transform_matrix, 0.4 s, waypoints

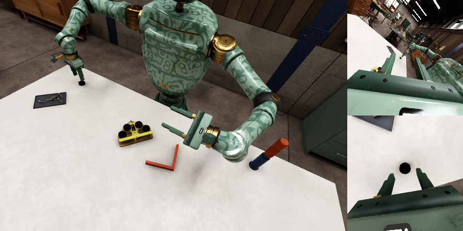R 350 -475 62, 0 0 -100, -18 -98 0, 58. L 540 206 321, 1 -100 0, -87 -1 50, 50. Base. Camera 852 313 711, -63 -19 -75, -44 89 14
right matrix: 0.984 -0.177 0.001 0.350 -0.177 -0.984 -0.002 -0.475 0.001 0.002 -1.000 0.062; gripper: 0.058
left matrix: 0.500 -0.866 0.005 0.540 0.001 -0.005 -1.000 0.206 0.866 0.500 -0.002 0.321; gripper: 0.050
base: 0.000 0.000 0.000

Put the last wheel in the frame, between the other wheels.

right matrix: 0.984 -0.177 -0.001 0.348 -0.177 -0.984 -0.002 -0.474 0.000 0.002 -1.000 0.013
left matrix: 0.499 -0.867 0.004 0.540 0.000 -0.004 -1.000 0.206 0.867 0.499 -0.002 0.321
